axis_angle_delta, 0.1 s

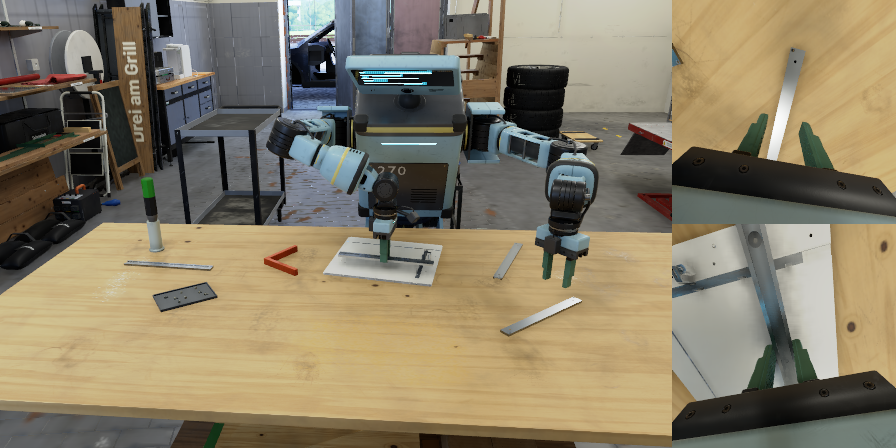R 439 -67 44, -1 0 -100, 98 -19 -1, 24. L 657 346 92, 0 0 -100, 78 62 0, 44. Base. Camera 1878 -57 681, -93 -10 -35, -10 100 -2

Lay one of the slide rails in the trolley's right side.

right position: -0.1 0.0 -1.4; rotation: 0.30 -0.95 0.12 0.4; gripper: 1.0
left position: 0.0 0.0 0.0; gripper: 4.4
base: 0.0 0.0 0.0
